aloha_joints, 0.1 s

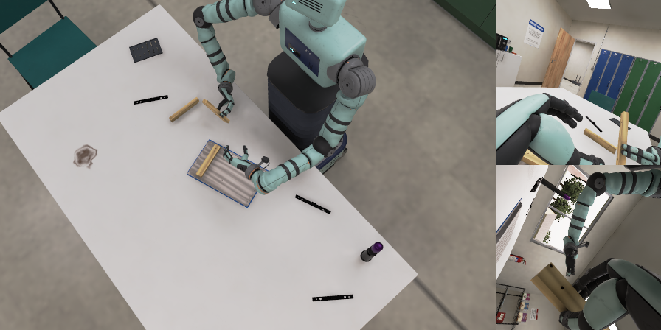R joints 50 54 -111 98 -78 -85 121, 407 -144 132, 95 30 -9, -21 83 52, 23, tips 12 21 104, 18 56 105, 3 57 105. L joints 31 12 0 76 119 -98 25, 479 60 225, -50 -79 -35, -81 57 -15, 54, tips 13 -6 105, 18 -73 106, 3 -73 106. Torso joints 313. Base. Camera 829 668 1909, -19 -29 -94, -76 64 -5
[0.549, 0.207, 0.000, 1.329, 2.074, -1.703, 0.444, 0.67, 0.013, -0.006, 0.105, 0.018, -0.073, 0.106, 0.003, -0.073, 0.106, 0.868, 0.943, -1.936, 1.713, -1.358, -1.489, 2.118, 0.29, 0.012, 0.021, 0.104, 0.018, 0.056, 0.105, 0.003, 0.057, 0.105, 0.313, 0.000, 0.000, 0.000]

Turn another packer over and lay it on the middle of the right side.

[0.550, 0.207, -0.001, 1.326, 2.072, -1.701, 0.443, 0.68, 0.013, -0.005, 0.105, 0.018, -0.073, 0.106, 0.004, -0.073, 0.106, 0.969, 0.831, -1.984, 1.580, -1.477, -1.503, 2.097, 0.10, 0.014, 0.032, 0.102, 0.018, 0.049, 0.104, 0.003, 0.053, 0.104, 0.313, 0.000, 0.000, 0.000]
